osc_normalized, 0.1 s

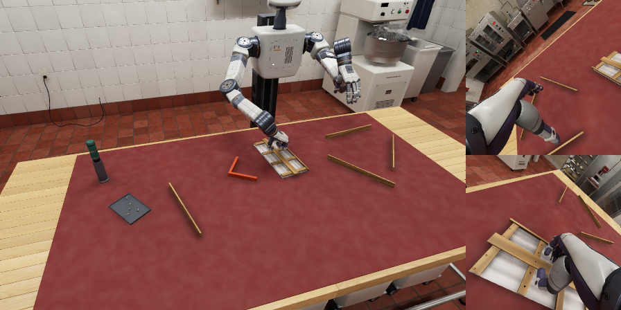R 621 -219 29, -7 -5 -100, -12 99 -4, 17, tips 17 24 106, 17 70 107, 6 43 74, -10 40 66, -21 39 60. L 618 95 275, 0 0 -100, -100 0 0, 96, tips 15 12 123, 21 -106 124, 4 -106 125, -13 -107 122, -28 -104 102. Base. Camera 1659 -729 833, -78 21 -59, 27 96 0

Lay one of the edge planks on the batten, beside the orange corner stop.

[0.040, 0.040, 0.046, 0.010, -0.016, -0.084, 0.71, -0.006, -0.013, 0.000, -0.006, 0.012, 0.000, 0.000, 0.000, 0.000, 0.000, 0.000, 0.000, -0.001, 0.000, -0.007, 0.000, 0.000, 0.000, 0.000, 0.000, 0.000, -1.00, 0.000, 0.000, 0.000, 0.000, 0.000, 0.000, 0.000, 0.000, 0.000, 0.000, 0.000, 0.000, 0.000, 0.000, 0.000, 0.000, 0.000, 0.000]
